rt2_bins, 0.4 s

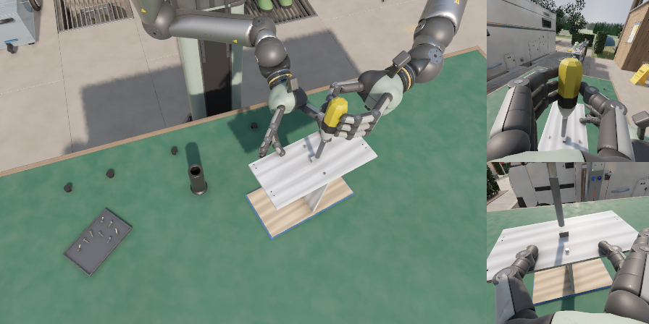R 509 52 965, 95 1 -31, 0 -100 -1, 97, tips 0 -58 145, 23 101 130, 0 56 147, -23 97 134. L 559 68 1125, 26 -97 -1, -96 -26 1, 27, tips 0 24 145, 23 -20 147, 0 -20 146, -23 -21 146. Base. Camera 863 -233 1634, -46 18 -87, 33 94 2

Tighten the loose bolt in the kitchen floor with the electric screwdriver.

0 128 128 128 128 128 128 58 128 128 128 128 128 128 128 128 128 128 128 128 98 123 124 128 128 127 231 128 128 128 128 128 128 128 128 128 128 128 128 128 128 128
